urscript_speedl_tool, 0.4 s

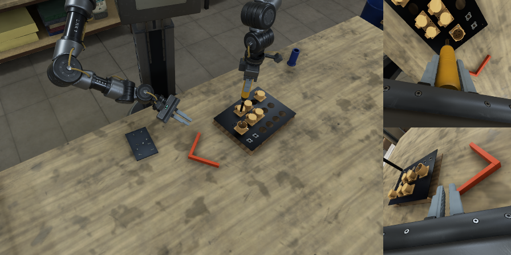R 10 952 745, 85 41 -33, -50 41 -76, 9. L 233 785 794, 0 100 0, -19 0 -98, 30. Base. Camera 1047, 2 80 60, 100 -3 0

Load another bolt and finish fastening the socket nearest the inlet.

speedl(in_tool([-0.002, 0.085, -0.044, -0.14, -0.39, 0.73]), a=5) # right
rq_move(233) # right
speedl(in_tool([0.054, -0.024, 0.088, 0.01, 0.00, -0.15]), a=5) # left
rq_move(255) # left
set_base([0.000, 0.000, 0.000])
